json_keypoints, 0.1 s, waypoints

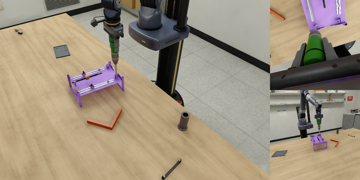R 442 181 276, 0 -1 -100, -8 -100 1, 36. Base. Camera 935 978 842, -46 -58 -67, -79 61 1
{"arm": {"points": [442.7, 181.5, 396.3, 444.6, 208.9, 276.2, 440.2, 152.9, 276.5]}, "base": [0.0, 0.0, 0.000]}

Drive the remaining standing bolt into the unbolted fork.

{"arm": {"points": [442.4, 180.5, 394.9, 442.9, 190.1, 274.9, 441.1, 170.2, 274.9]}, "base": [0.0, -0.6, 0.000]}
